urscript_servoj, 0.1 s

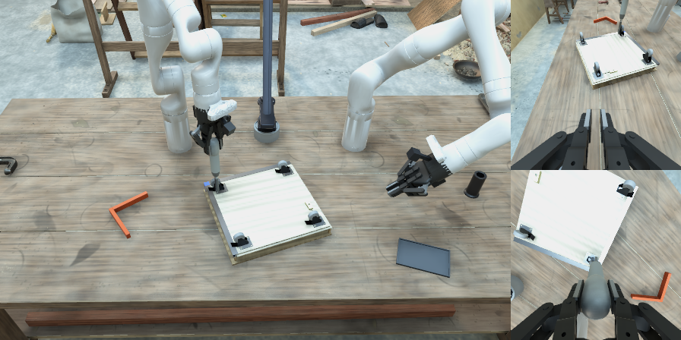R joints 13 6 -17 113 2 59 13, 348 -170 1005, 3 3 -100, 69 -73 0, 34. L joints -48 42 -29 95 -26 69 127, 480 345 951, 0 -74 -67, -100 0 0, 12. Camera 1311 -56 1812, -73 1 -69, 1 100 0
servoj([0.2304, 0.1098, -0.2889, 1.9688, 0.0272, 1.0259, 0.2274]) # right
rq_move(152) # right
servoj([-0.8415, 0.7310, -0.5047, 1.6647, -0.4608, 1.2117, 2.2097]) # left
rq_move(219) # left

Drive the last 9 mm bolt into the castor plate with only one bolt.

servoj([0.2306, 0.1117, -0.2890, 1.9702, 0.0278, 1.0234, 0.2270]) # right
rq_move(182) # right
